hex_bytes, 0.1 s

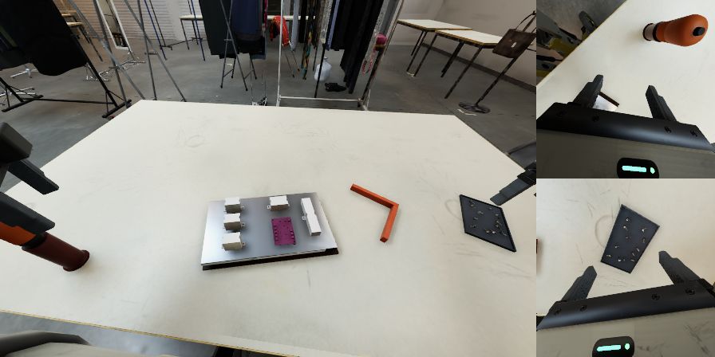R 590 328 257, 0 100 0, 99 0 12, 110. L -337 218 158, 0 100 1, -59 -1 81, 75. Base. Head 6 46. Camera 436, 0 72 69, 100 0 0

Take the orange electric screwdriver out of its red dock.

8008008008008008000008B885F7B47FE8048E850A800800800800800
